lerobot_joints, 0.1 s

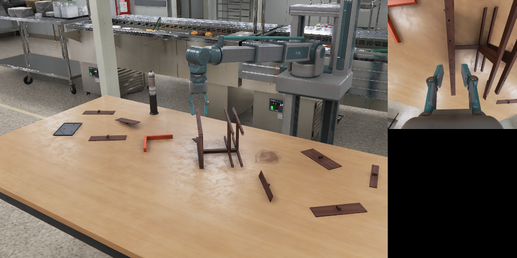R joints 10 99 204 214 0 -99 -46, 904 -153 194, 0 0 -100, -59 81 0, 40. Torso joints 555. Base. Camera 2141 656 763, -76 -51 -40, -55 83 -3
{"j1.pos": 10.1, "j2.pos": 99.0, "j3.pos": 204.4, "j4.pos": 214.3, "j5.pos": 0.1, "j6.pos": -99.1, "j7.pos": -46.2, "grip.pos": 41, "t1.pos": 555.0, "forward.pos": 0.0, "left.pos": 0.0, "turn_left.pos": 0.0}

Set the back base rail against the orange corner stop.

{"j1.pos": 10.3, "j2.pos": 97.4, "j3.pos": 203.2, "j4.pos": 213.0, "j5.pos": 0.2, "j6.pos": -97.7, "j7.pos": -46.3, "grip.pos": 41, "t1.pos": 555.0, "forward.pos": 0.0, "left.pos": 0.1, "turn_left.pos": 0.0}
